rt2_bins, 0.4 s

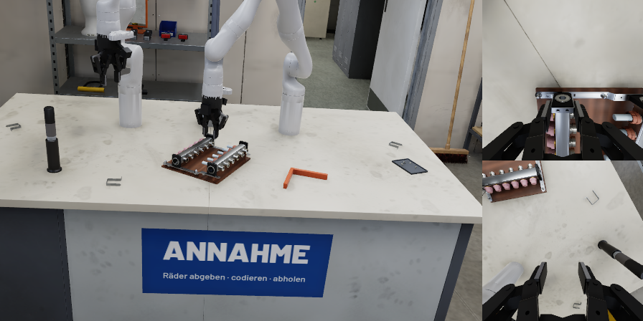R 389 -343 1055, 0 0 -100, 77 -64 0, 49. L 278 -2 832, 0 0 -100, 51 86 0, 35. Camera 2093 -18 1566, -90 7 -42, 4 100 7

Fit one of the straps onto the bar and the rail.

0 128 128 128 128 128 128 109 128 127 127 128 128 128 180
